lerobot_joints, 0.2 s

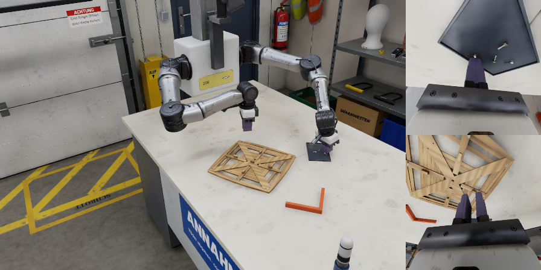R joints 77 28 -76 111 -98 101 18, 459 -73 154, 0 0 -100, -89 45 0, 13. L joints 89 23 -116 62 88 -75 -53, 656 243 24, 2 27 -96, -100 8 1, 0. Torso joints 240. Base. Camera 1524 -851 896, -77 40 -51, 49 87 -6
{"right_j1.pos": 77.4, "right_j2.pos": 28.2, "right_j3.pos": -76.4, "right_j4.pos": 111.2, "right_j5.pos": -97.9, "right_j6.pos": 101.0, "right_j7.pos": 17.8, "right_grip.pos": 14, "left_j1.pos": 88.6, "left_j2.pos": 22.9, "left_j3.pos": -115.7, "left_j4.pos": 62.3, "left_j5.pos": 88.5, "left_j6.pos": -75.4, "left_j7.pos": -53.0, "left_grip.pos": 0, "t1.pos": 239.8, "forward.pos": 0.0, "left.pos": 0.0, "turn_left.pos": 0.0}

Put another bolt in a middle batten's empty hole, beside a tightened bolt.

{"right_j1.pos": 77.4, "right_j2.pos": 28.2, "right_j3.pos": -76.4, "right_j4.pos": 111.3, "right_j5.pos": -98.0, "right_j6.pos": 100.9, "right_j7.pos": 17.8, "right_grip.pos": 14, "left_j1.pos": 88.5, "left_j2.pos": 22.0, "left_j3.pos": -115.3, "left_j4.pos": 62.3, "left_j5.pos": 88.4, "left_j6.pos": -75.8, "left_j7.pos": -52.1, "left_grip.pos": 0, "t1.pos": 239.8, "forward.pos": 0.0, "left.pos": 0.0, "turn_left.pos": 0.0}
